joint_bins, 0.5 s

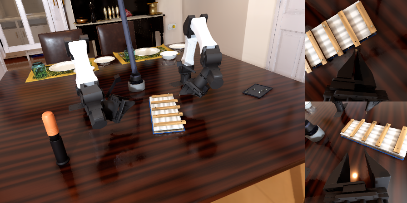R joints 2 28 106 75 35 57, 326 -128 99, -31 81 -50, 94 34 -2, 45. L joints 12 26 97 74 61 39, 313 137 72, -34 -42 -84, -55 81 -18, 6. Camera 1188 -324 542, -84 29 -46, 36 93 -7

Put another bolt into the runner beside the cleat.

128 128 128 128 128 128 152 147 133 138 119 134 167 0
